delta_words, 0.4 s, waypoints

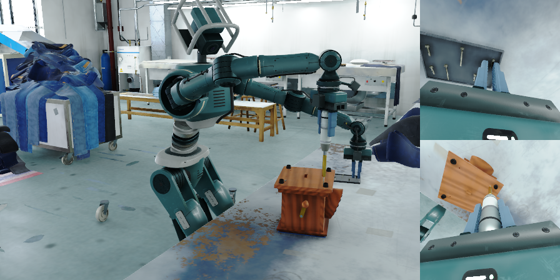R 343 293 1278, 0 100 0, 43 0 -90, 31. L 615 604 1789, 0 100 0, 94 0 -33, 11. Base. Camera 623, 0 24 97, 100 2 0

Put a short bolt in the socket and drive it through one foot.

R up 2 tipaway 0 close 31 L left 3 down 3 away 1 tipaway 0 close 1 B500500500
